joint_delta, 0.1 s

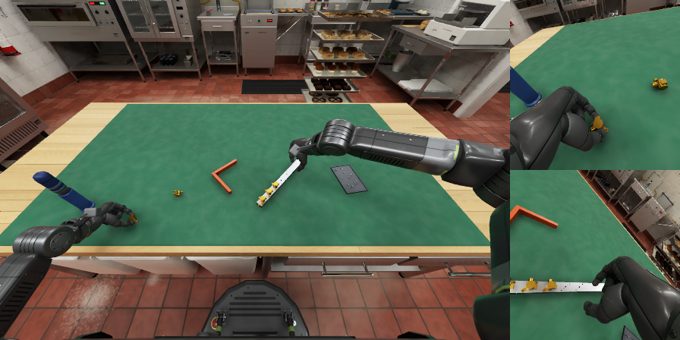R joints 92 47 -98 106 58 -55 50, 528 -149 132, 0 0 -100, 94 35 0, 18, tips 14 24 124, 15 70 125, 6 44 74, -10 40 66, -21 39 59. L joints -28 48 25 112 53 -47 37, 371 448 17, 20 -37 -91, -89 -47 0, 10, tips 15 -28 124, 15 -63 125, 7 -44 64, -10 -41 57, -21 -41 51. Torso joints 267. Base. Head 0 46. Camera 102 1 593, 65 0 -76, 0 -100 0

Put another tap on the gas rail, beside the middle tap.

R500500500500500500500501t500500500i500500500m500500500r500501500l500500500 L497504510509503490506490t501492498i502508498m500500499r499499499l500500500
